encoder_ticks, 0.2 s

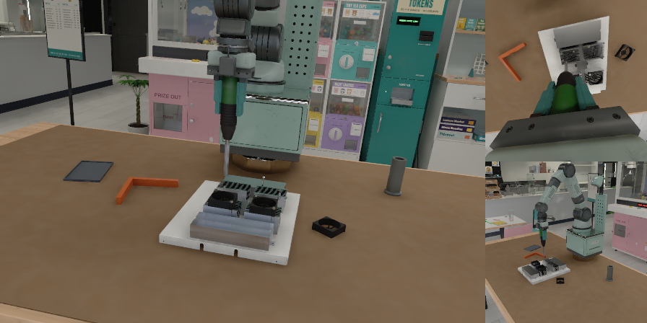R joints 1 19 -1 126 1 35 -1, 369 -37 248, 0 0 -100, 1 100 0, 37. Camera 1210 152 428, -93 -17 -33, -20 98 7
2055,2260,2040,3482,2055,2450,2033,37

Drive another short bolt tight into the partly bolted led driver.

2054,2259,2041,3482,2054,2450,2034,0
